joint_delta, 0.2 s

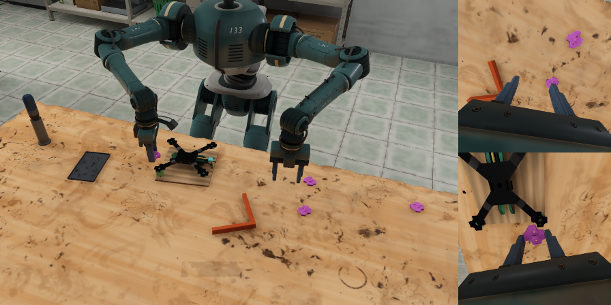R joints 97 20 -107 77 -80 78 -55, 528 -88 97, -1 0 -100, 94 34 -1, 41. L joints 106 56 -118 87 100 -77 39, 500 358 107, -1 0 -100, -19 98 0, 61. Torso joints 323. Base. Camera 1361 481 905, -73 -26 -63, -34 94 0

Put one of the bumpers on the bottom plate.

R490460492458503486589490 L504532476523485523282504 T503
